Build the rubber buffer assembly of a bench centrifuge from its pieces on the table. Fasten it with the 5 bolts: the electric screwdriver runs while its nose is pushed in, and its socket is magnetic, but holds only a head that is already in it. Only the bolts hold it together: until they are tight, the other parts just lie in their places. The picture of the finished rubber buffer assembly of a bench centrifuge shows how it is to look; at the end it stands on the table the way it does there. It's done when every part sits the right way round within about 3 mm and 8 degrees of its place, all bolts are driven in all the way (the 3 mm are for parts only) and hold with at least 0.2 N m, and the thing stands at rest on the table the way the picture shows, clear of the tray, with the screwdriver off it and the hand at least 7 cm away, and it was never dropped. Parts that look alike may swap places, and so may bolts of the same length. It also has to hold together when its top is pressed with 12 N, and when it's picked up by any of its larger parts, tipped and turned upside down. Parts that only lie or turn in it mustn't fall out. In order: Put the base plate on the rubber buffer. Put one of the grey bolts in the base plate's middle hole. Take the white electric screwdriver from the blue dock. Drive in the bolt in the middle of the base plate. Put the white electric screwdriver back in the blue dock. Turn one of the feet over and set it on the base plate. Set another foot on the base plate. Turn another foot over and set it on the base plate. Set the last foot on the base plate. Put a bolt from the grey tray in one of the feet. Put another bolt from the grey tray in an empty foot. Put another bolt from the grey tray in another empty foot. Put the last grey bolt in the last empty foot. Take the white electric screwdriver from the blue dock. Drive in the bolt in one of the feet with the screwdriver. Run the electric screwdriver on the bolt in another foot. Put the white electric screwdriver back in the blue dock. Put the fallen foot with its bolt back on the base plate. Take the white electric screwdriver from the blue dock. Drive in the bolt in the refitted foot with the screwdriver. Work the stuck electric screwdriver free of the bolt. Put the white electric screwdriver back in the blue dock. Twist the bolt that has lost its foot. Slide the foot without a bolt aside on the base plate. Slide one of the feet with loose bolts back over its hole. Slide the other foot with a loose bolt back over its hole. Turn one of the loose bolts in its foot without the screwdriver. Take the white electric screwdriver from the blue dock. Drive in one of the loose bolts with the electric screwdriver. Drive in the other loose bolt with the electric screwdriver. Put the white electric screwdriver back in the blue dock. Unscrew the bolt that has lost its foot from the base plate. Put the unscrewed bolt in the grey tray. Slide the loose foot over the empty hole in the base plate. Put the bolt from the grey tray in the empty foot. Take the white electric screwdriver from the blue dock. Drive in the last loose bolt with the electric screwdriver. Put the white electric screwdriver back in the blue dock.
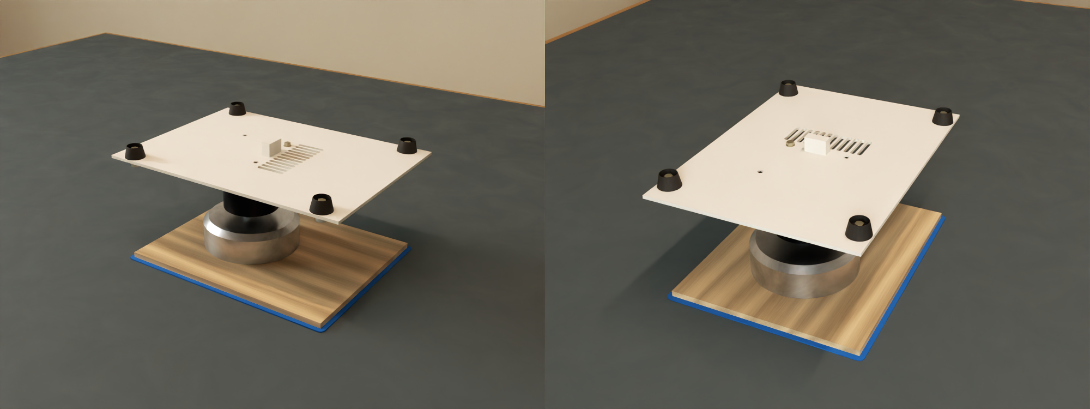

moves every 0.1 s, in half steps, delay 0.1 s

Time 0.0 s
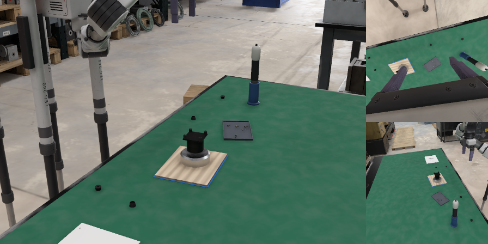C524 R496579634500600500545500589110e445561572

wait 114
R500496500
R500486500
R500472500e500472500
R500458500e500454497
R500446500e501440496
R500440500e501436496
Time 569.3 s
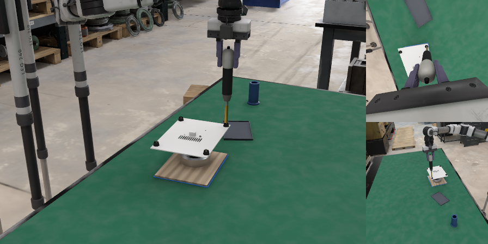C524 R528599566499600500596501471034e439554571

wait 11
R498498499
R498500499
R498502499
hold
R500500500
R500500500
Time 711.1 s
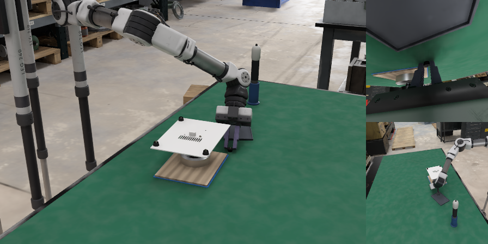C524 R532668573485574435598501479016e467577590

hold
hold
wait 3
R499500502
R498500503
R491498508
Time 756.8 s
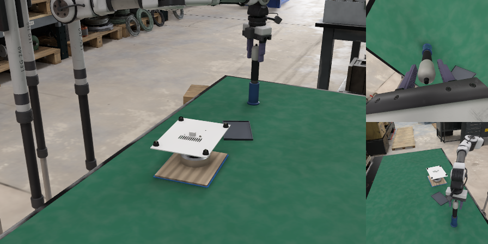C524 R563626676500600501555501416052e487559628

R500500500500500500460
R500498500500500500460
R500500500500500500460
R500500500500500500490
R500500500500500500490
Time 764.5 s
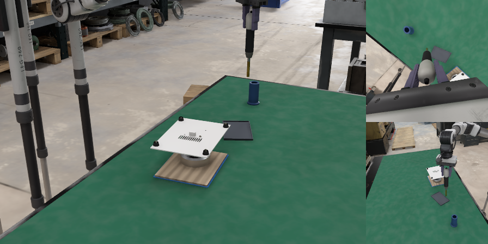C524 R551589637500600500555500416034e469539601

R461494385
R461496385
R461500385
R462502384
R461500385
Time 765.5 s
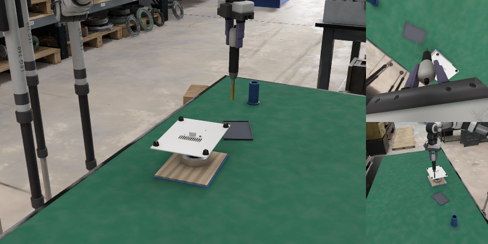C524 R532589580500600500555500416034e442540576

R467504415
R475504436
R483502457
R490500477
hold
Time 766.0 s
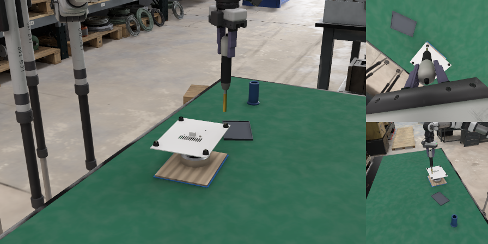C524 R526591565500600500555500416034e436542573

hold
hold
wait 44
R500502500
R502512501e502500501
R503524502
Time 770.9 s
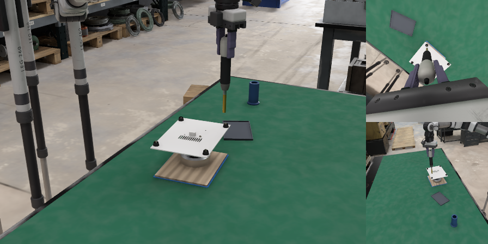C524 R526592565500600500555500416034e436542573

R506532502
R506532502
R503524502
R500514503
hold
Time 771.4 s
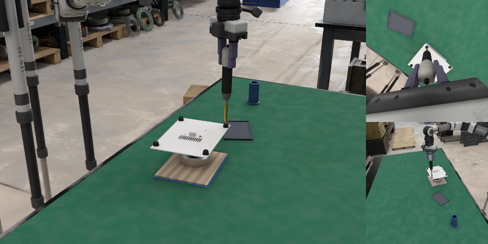C524 R527599566500600500555500416034e437545572

hold
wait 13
R500498503
R500500503
R502502501
R501504498
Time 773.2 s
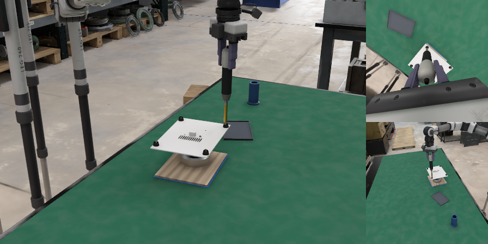C524 R527599566500600500555500416034e437545572

hold
R500502500
R502502501
hold
R503502502
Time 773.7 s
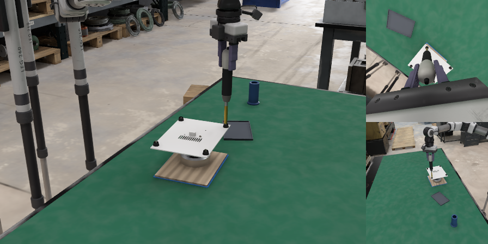C524 R528600566500600500555500416034e438545572

hold
R503502502
hold
hold
hold
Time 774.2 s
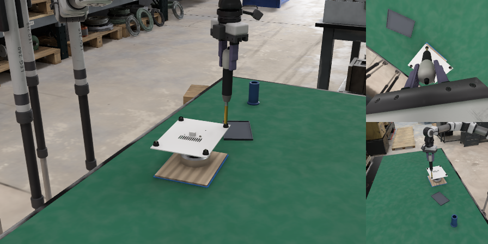C524 R528600566499600499555500416034e438545572

R501504498
hold
R500506500
R500506500
R500508500
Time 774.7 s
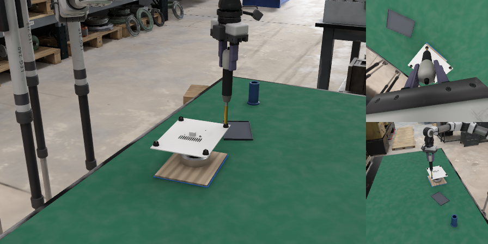C524 R528600566499600500555500416034e438545572

hold
R502508501
R500508500
R500508497
hold
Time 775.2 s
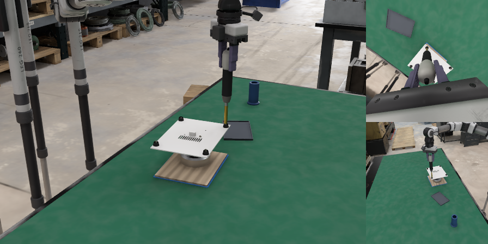C524 R528601566499600500555500416034e438546572

R502506497
R504506498
R504506501
R503508502
R503508502
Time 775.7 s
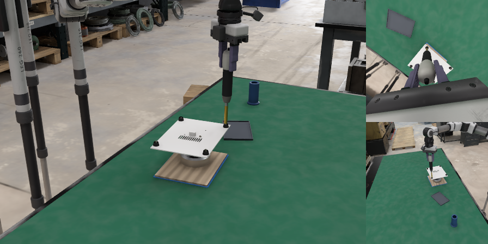C524 R528601566499600500555500416034e438546572

R502506504
R502506504
R500506503
R497508500
R498508499
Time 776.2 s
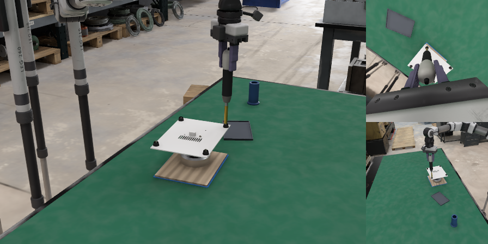C524 R528601566499600499555499416034e438546572

R500508497
R502508497
R504508495
R504508498
R502510501
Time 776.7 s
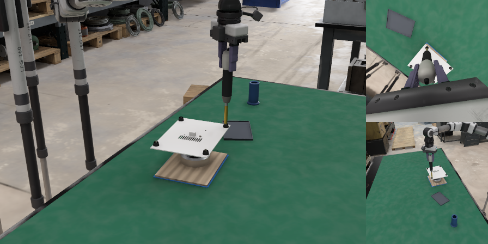C524 R528601566499600500555501416034e438546572

hold
hold
R503508500
hold
R503510500
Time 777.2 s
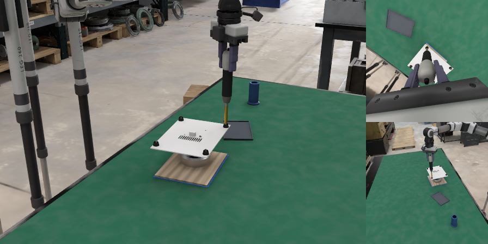C524 R528601566499600500555500416034e438546572

hold
hold
R503510500
R503512500
hold
hold
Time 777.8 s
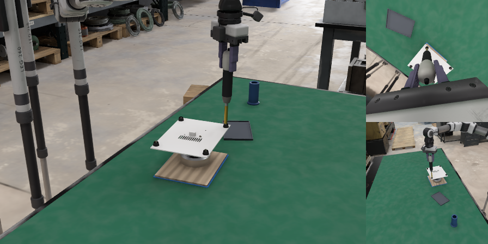C524 R528601566499600500555500416034e438546572

R503514500
hold
R501500498500500500500
R501500498501500498500
hold
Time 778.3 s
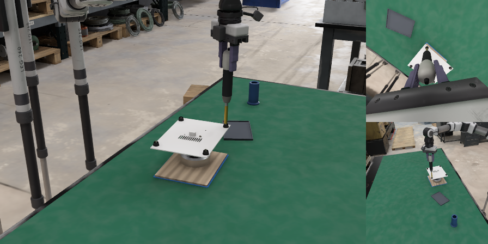C524 R528600566499600500555501416034e439546572

hold
hold
hold
hold
hold
hold
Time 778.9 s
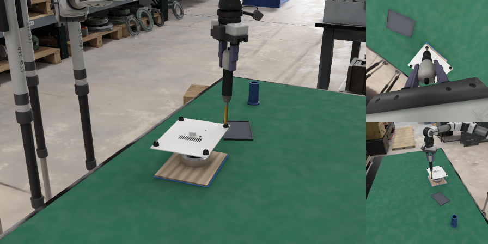C524 R528600566499600500555500416034e438546572

hold
hold
hold
hold
hold
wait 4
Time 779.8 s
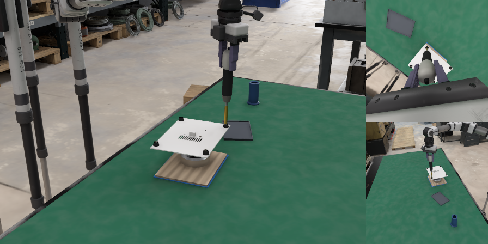C524 R528600566499600500555500416034e438546572

hold
hold
hold
hold
hold
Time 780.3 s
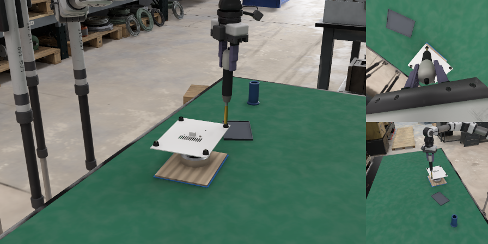C524 R528600566499600500555500416034e438546572

hold
hold
hold
hold
hold
hold
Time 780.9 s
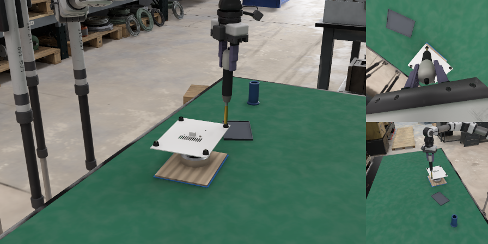C524 R528600566499600500555500416034e438546572

hold
hold
hold
hold
hold
hold
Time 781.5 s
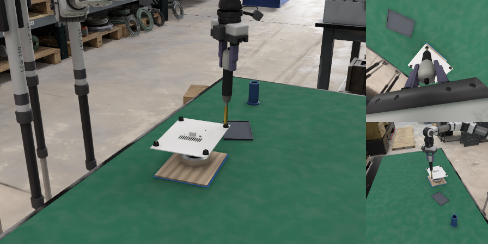C524 R528600566499600500555500416034e438546572

hold
hold
hold
hold
hold
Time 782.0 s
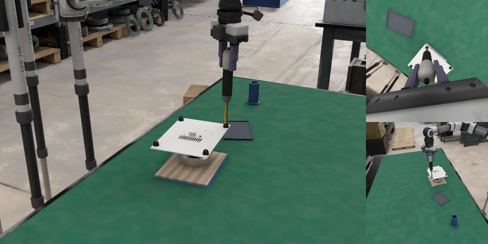C524 R528600566499600500555500416034e438546572

hold
hold
hold
hold
hold
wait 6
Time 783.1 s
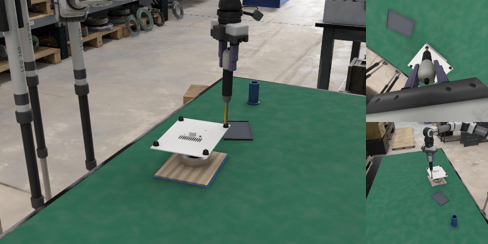C524 R528600566499600500555500416034e438546572

hold
hold
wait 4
R502504501
hold
R503502502
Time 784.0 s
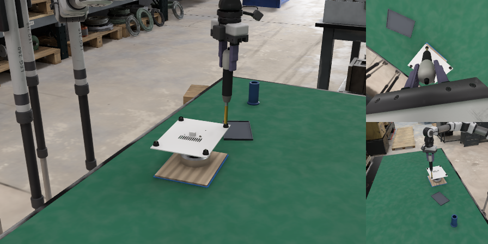C524 R528600566499600500555500416034e438546572

R503500500
R503500500
hold
hold
hold
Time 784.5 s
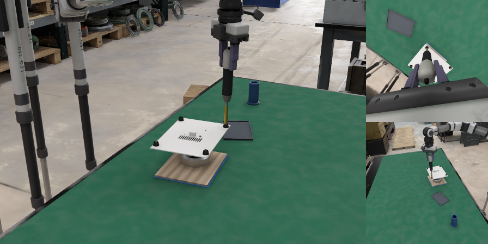C524 R528600566498600500555501416034e439545573

hold
hold
hold
hold
hold
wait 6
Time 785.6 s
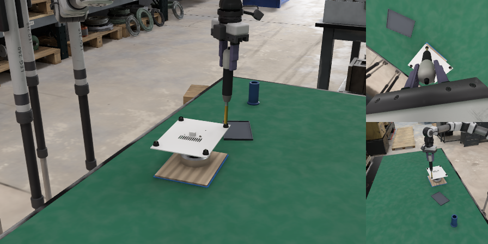C524 R528600566498600500555501416034e439545573

hold
hold
hold
hold
hold
hold
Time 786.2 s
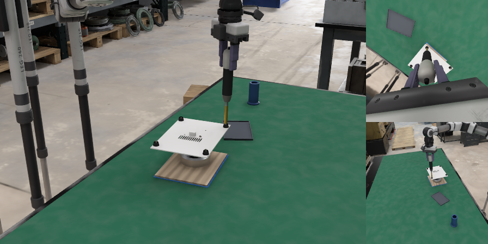C524 R528600566498600500555501416034e439545573

hold
hold
hold
hold
hold
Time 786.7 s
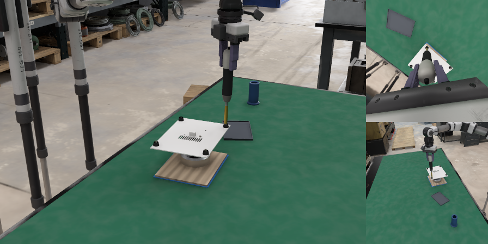C524 R528600566498600500555501416034e439545573

hold
hold
hold
hold
hold
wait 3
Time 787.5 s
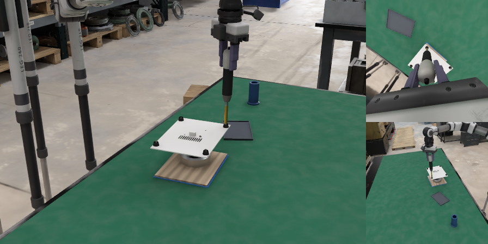C524 R528600566498600500555501416034e439545573

hold
hold
hold
hold
hold
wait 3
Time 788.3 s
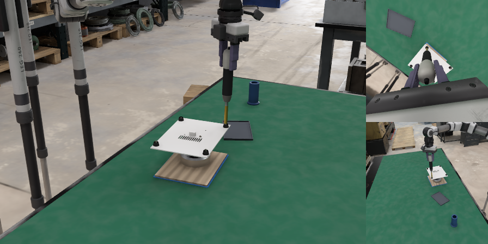C524 R528600566498600500555501416034e439545573

hold
hold
hold
hold
hold
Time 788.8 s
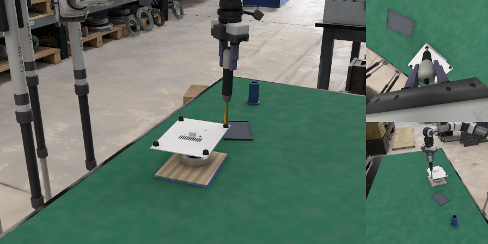C524 R528600566498600500555501416034e439545573

hold
hold
hold
hold
hold
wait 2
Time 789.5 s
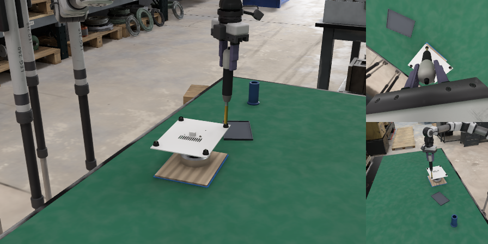C524 R528600566498600500555501416034e439545573

hold
hold
hold
hold
hold
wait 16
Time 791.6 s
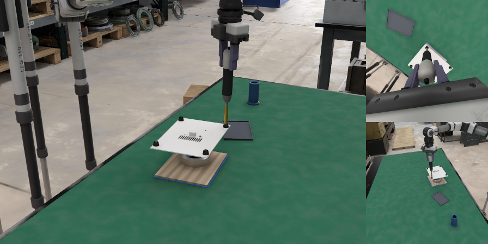C524 R528600566498600500555501416034e439545573

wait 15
R502500501
R503500502
hold
hold
hold
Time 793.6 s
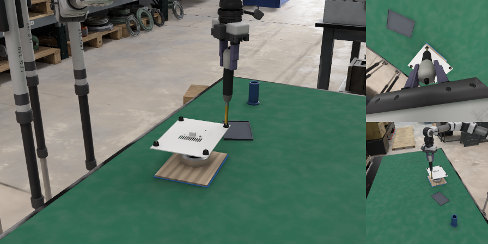C524 R528600566499600500555500416034e439545573

hold
hold
hold
hold
hold
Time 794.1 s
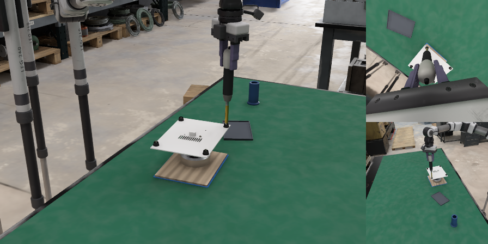C524 R528600566499600500555500416034e439545573

hold
hold
hold
hold
hold
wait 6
